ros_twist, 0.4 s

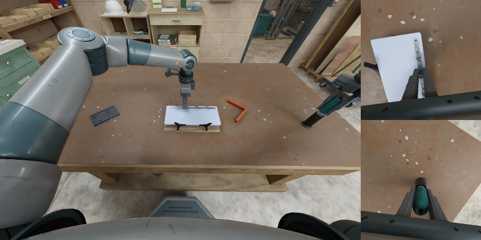R 568 -708 120, 0 0 -100, -94 -34 0, 32. L 651 -17 62, 0 0 -100, 100 -1 0, 13. Base. Camera 133 -2 555, 64 1 -77, 2 -100 0

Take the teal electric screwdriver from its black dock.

right_twist: {linear: {x: 0.000, y: 0.000, z: 0.000}, angular: {x: 0.00, y: 0.00, z: 0.00}}
right_gripper: {position: 0.000}
left_twist: {linear: {x: 0.000, y: 0.001, z: -0.002}, angular: {x: -0.02, y: 0.00, z: 0.00}}
left_gripper: {position: 0.028}
cmd_vel: {linear: {x: 0.000, y: 0.000}, angular: {z: 0.000}}
